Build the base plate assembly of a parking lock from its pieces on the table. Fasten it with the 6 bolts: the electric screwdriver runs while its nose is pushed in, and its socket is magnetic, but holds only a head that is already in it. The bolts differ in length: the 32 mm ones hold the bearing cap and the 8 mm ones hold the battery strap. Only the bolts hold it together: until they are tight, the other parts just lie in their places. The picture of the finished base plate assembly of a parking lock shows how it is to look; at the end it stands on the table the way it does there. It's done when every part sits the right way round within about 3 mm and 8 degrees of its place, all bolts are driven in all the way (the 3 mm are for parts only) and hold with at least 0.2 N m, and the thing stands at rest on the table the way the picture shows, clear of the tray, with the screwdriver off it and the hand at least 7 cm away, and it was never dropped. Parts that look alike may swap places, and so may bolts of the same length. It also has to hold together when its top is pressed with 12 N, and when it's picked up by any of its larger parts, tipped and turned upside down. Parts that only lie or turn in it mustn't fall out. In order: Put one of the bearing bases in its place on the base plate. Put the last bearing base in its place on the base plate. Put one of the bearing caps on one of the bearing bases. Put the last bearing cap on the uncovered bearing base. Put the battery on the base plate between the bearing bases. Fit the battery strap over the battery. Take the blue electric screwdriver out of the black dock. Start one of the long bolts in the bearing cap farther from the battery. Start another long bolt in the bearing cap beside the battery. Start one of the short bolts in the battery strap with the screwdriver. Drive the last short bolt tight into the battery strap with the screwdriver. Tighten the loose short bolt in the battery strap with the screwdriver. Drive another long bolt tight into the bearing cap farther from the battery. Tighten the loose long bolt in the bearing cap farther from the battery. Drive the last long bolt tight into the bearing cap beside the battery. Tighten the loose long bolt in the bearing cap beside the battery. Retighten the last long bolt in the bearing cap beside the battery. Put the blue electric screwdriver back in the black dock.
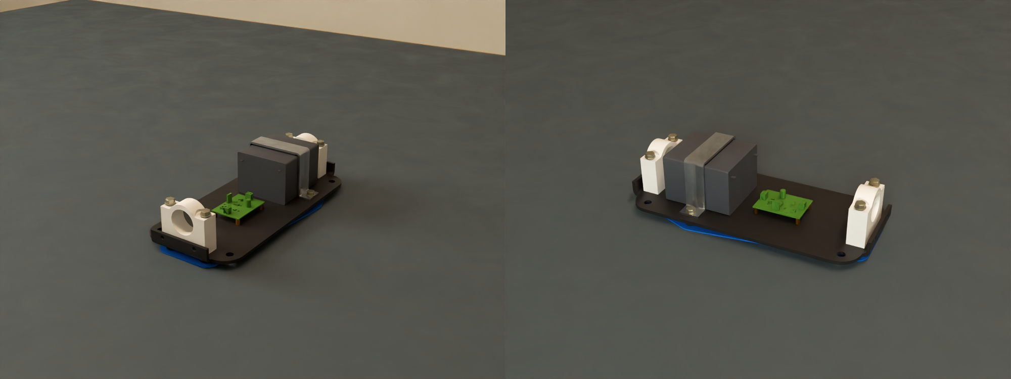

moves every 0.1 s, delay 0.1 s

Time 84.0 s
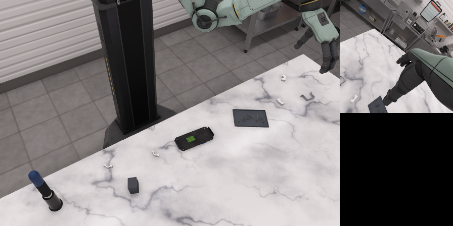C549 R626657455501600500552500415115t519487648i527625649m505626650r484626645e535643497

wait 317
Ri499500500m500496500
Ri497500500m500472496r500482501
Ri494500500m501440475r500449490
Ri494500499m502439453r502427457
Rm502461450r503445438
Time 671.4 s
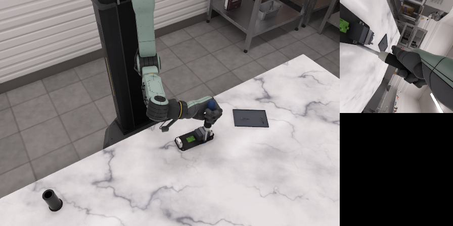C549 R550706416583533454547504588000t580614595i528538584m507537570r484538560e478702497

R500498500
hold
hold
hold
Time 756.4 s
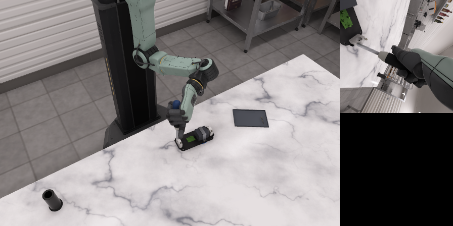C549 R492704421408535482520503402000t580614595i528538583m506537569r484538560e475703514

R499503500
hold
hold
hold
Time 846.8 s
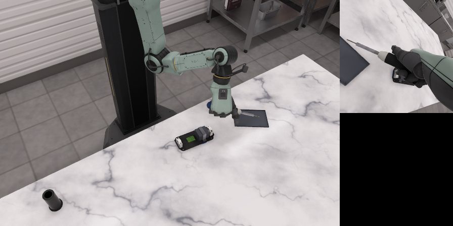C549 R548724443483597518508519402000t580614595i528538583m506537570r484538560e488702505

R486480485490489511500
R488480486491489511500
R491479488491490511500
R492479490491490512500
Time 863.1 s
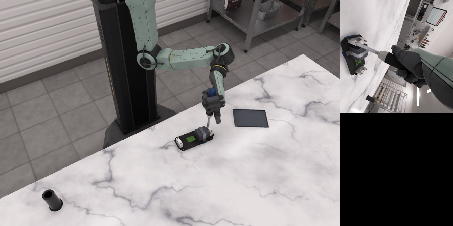C549 R526703430420535451552502415000t580614595i528538583m506537569r484538560e478703512

hold
R500503500
hold
R499503499
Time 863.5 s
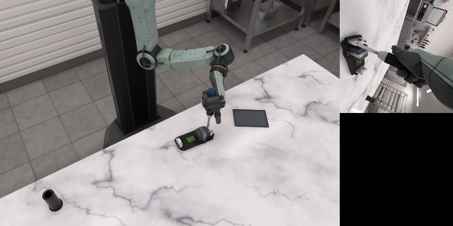C549 R526703430420535451552502415000t580614595i528538583m506537569r484538560e479703512

hold
hold
R499503500
hold
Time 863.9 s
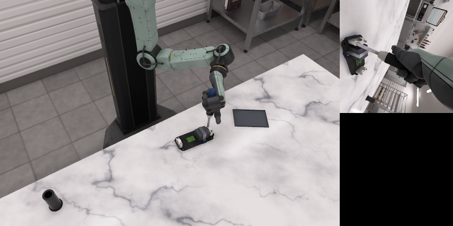C549 R526703430420535451553503415000t580614595i528538583m506537570r484538560e478703512

hold
R499504499
hold
hold
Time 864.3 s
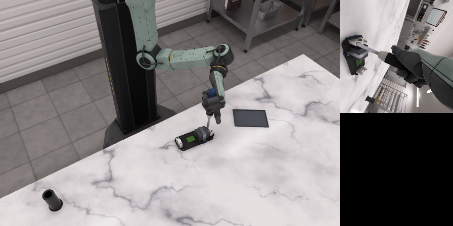C549 R526704430420535451553502415000t580614595i528538583m506538570r484538561e478703513

hold
hold
hold
R499504500
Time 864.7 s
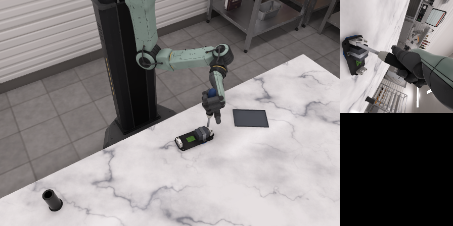C549 R526704430420535451553502415000t580614595i528538583m506537570r484538560e478703513

hold
hold
hold
hold
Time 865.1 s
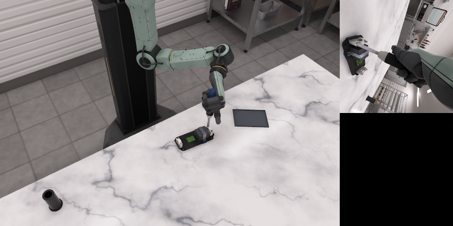C549 R526704430420535451553502415000t580614595i528538583m506537570r484538560e478703513

hold
hold
hold
hold
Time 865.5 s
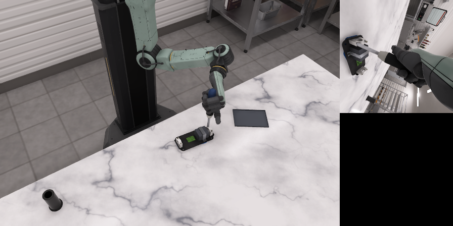C549 R526704430420535451553502415000t580614595i528538583m506537570r484538560e478703513

hold
hold
hold
hold
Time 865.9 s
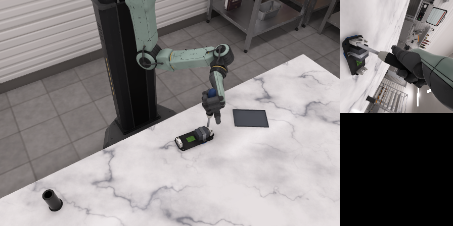C549 R526704430420535451553502415000t580614595i528538583m506537570r484538560e478703513

hold
hold
hold
hold
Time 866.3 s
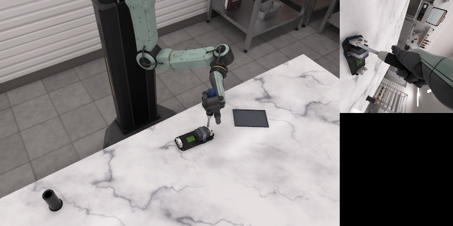C549 R526704430420535451553502415000t580614595i528538583m506537570r484538560e478703513

hold
hold
hold
hold
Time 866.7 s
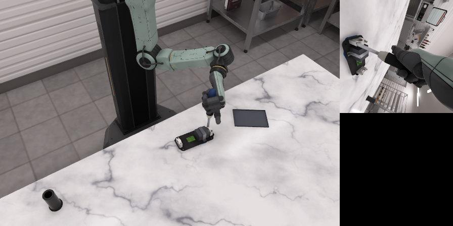C549 R526704430420535451553502415000t580614595i528538583m506537570r484538560e478703513

R499504499
hold
hold
hold
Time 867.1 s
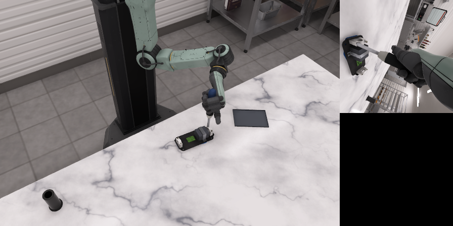C549 R526704430420535451553502415000t580614595i528538583m506537570r484538560e478703513

hold
hold
hold
hold
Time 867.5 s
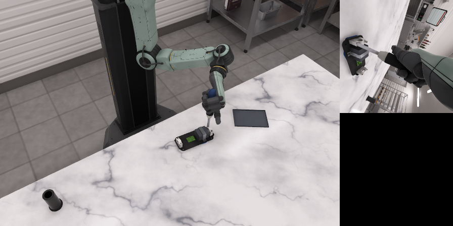C549 R526704430420535451553502415000t580614595i528538583m506537570r484538560e478703513

hold
R500503500
R502501501
R503499501
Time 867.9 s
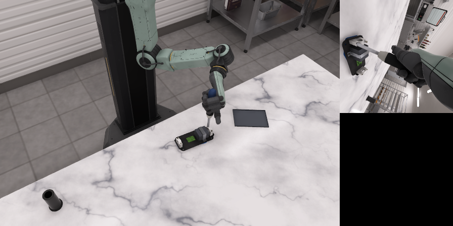C549 R526704430420535451553502415000t580614595i528538583m506537570r484538560e478703513

R503498501
R501497501
hold
R501498500
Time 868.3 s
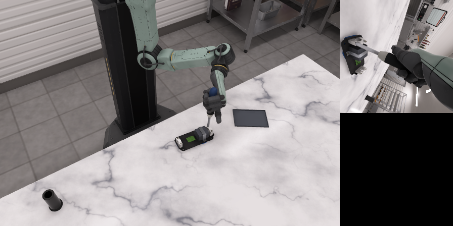C549 R527703431419533451552503415000t580614595i528538583m506537570r484538560e479703512

R500498500500500500500
hold
hold
hold
hold
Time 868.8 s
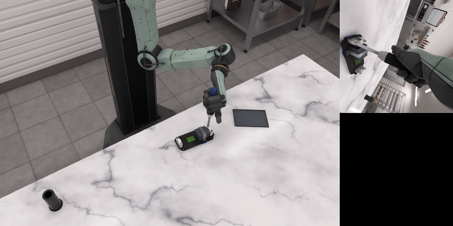C549 R527702431419533451552503415000t580614595i528538583m506537570r484538560e479703512

R500498500
hold
hold
hold
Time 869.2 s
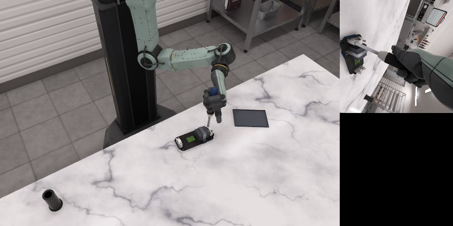C549 R527702431419533451552503415000t580614595i528538583m506537570r484538560e479703512

hold
hold
R500499500
hold
hold
R500499500
hold
R501499500
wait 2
R500499500
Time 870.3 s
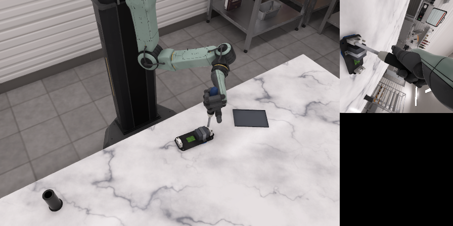C549 R527702430419533451552503415000t580614595i528538583m506537570r484538560e480703512

hold
hold
R500498500
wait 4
R500499501
hold
R499499500
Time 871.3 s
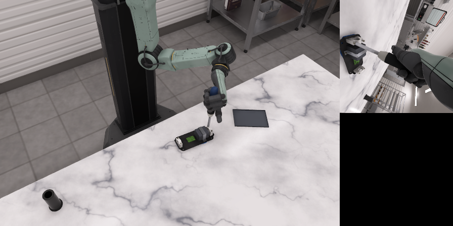C549 R527701431419533451552503415000t580614595i528538583m506537570r484538560e480703512

hold
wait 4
R500498501
R501497500
R501496500
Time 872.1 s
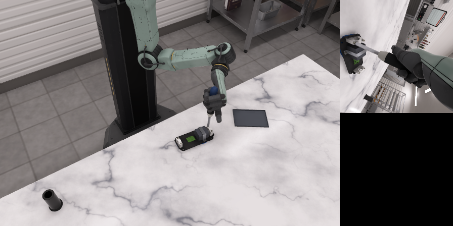C549 R527701431419533451552503415000t580614595i528538583m506537570r484538560e480703512

R500495500
R499495500
hold
R500498501
